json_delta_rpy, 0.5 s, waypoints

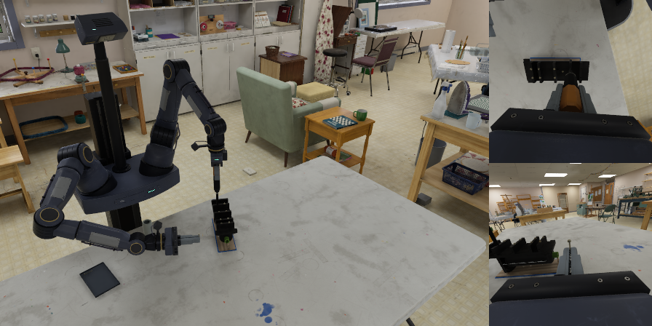R 580 69 128, 43 90 -6, 90 -43 0, 2. L 421 267 269, -1 0 -100, -86 50 1, 28. Base. Camera 1550 -423 1081, -70 52 -50, 59 81 1

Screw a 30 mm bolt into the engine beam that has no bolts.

{"right": {"position": {"x": 0.5, "y": 0.0, "z": -0.2}, "rotation": {"roll": -0.5, "pitch": -0.5, "yaw": 0.3}, "grip": 0.00}, "left": {"position": {"x": 15.4, "y": -19.0, "z": 18.2}, "rotation": {"roll": -0.1, "pitch": -0.4, "yaw": -8.5}, "grip": 0.00}, "base": {"forward": -0.2, "left": -0.4, "turn_left": 0.0}}
